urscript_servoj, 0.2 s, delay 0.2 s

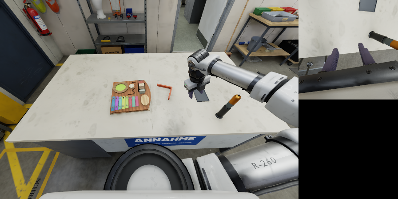R joints 84 110 -94 115 -89 85 12, 645 -258 222, 5 -29 -96, 32 -90 29, 51. Torso joints 657. Base. Head 0 52. Camera 245 0 682, 62 0 -79, 0 -100 0
servoj([1.4739, 1.9120, -1.6323, 2.0148, -1.5605, 1.4765, 0.2077])
rq_move(138)
set_torso([0.657])
set_base([0.000, 0.000, 0.0000])
set_head([-0.0006, 0.9071])

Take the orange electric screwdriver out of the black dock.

servoj([1.5245, 1.8894, -1.6147, 1.8543, -1.4963, 1.5089, 0.2977])
set_torso([0.658])
set_base([0.000, 0.000, -0.0001])
set_head([-0.0021, 0.9071])
